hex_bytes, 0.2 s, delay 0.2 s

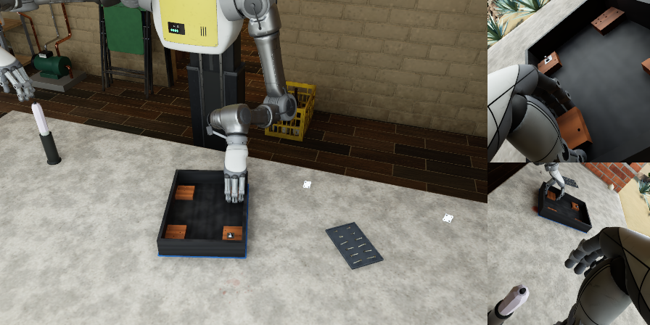R -687 570 1143, 0 100 0, 88 0 -47, 79, tips 11 4 134, 25 98 136, 6 99 136, -11 99 131. L -34 838 989, 1 100 -2, 0 2 100, 55, tips 13 -17 134, 25 -87 135, 7 -88 135, -10 -91 131. Base. Camera 863, 0 59 81, 100 0 0

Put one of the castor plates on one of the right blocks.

8008008008008008003D88008008008008008008008008008008008007F27F574B80080080078A800800800800800800800800800800800800800800800
